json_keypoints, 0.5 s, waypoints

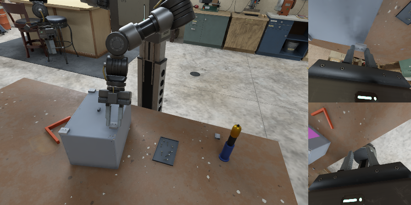R 470 -332 286, 11 21 -97, -19 -96 -23, 39. L 697 308 224, 45 22 -86, -43 90 0, 30. Base. Camera 1058 660 678, -72 -38 -58, -50 87 5
{"right": {"points": [456.9, -357.1, 402.8, 475.3, -303.7, 292.9, 463.9, -360.4, 279.5]}, "left": {"points": [642.8, 282.5, 328.1, 686.6, 331.1, 224.4, 708.2, 285.8, 224.4]}, "base": [0.0, 0.0, 0.000]}

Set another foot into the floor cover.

{"right": {"points": [457.1, -357.1, 402.6, 475.5, -303.8, 292.7, 464.2, -360.5, 279.3]}, "left": {"points": [652.7, 286.9, 324.5, 697.7, 331.4, 220.2, 716.4, 292.0, 220.6]}, "base": [-0.1, 0.0, 0.000]}
